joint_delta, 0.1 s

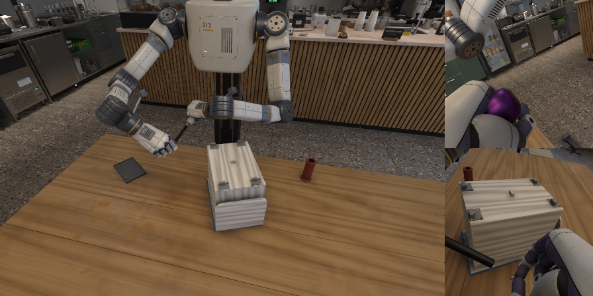R joints 50 27 -46 75 90 -84 -30, 543 -90 221, -40 13 -91, 34 94 -1, 0, tips 18 41 106, 19 53 108, 6 45 63, -10 43 56, -22 42 51. L joints 26 13 -38 102 88 -94 -42, 330 -44 233, -44 -22 -87, 25 90 -35, 0, tips 37 -65 101, 20 -35 72, 5 -34 71, -9 -32 64, -22 -31 61. Torso joints 799. Base. Camera 1104 223 712, -77 -16 -62, -21 98 0

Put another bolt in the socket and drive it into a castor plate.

R510486498484515478477500t501512492i502489493m500500500r500500500l501500500 L500500500503499501501500t497496497i501492481m501489485r499490491l501491488 B500500500
